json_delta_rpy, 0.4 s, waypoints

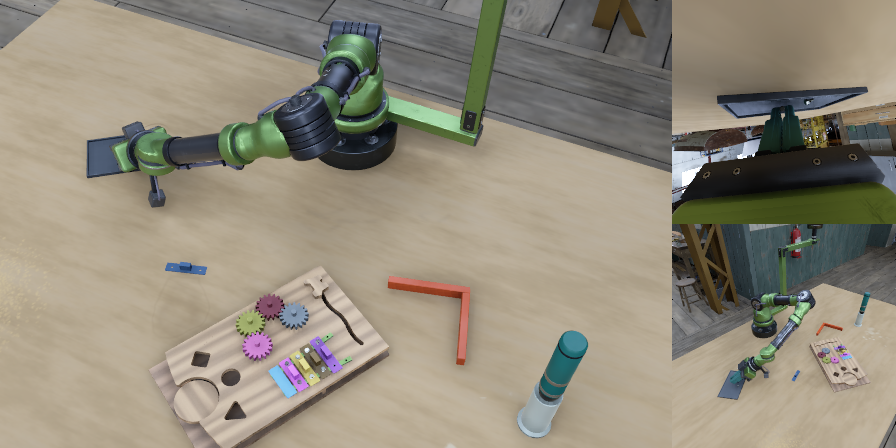R 211 -362 21, -43 -68 -59, 85 -53 0, 6. Camera 936 397 993, -57 -26 -78, -42 91 0

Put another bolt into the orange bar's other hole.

{"arm": {"position": {"x": 14.0, "y": 17.5, "z": 30.0}, "rotation": {"roll": 3.5, "pitch": 3.4, "yaw": 4.7}, "grip": 0.00}}
